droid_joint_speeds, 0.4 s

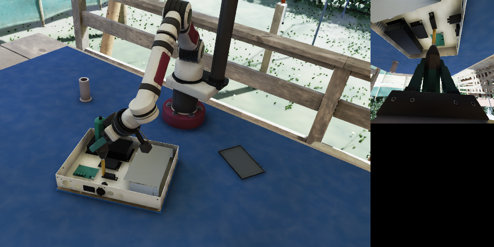R joints -18 45 85 -64 82 104, 447 -12 138, 1 -64 -77, 100 3 -1, 33. Camera 969 546 768, -71 -39 -58, -54 84 9

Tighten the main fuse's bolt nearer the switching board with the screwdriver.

[0.00, 0.01, 0.00, 0.00, -0.01, 0.01, 1.00]
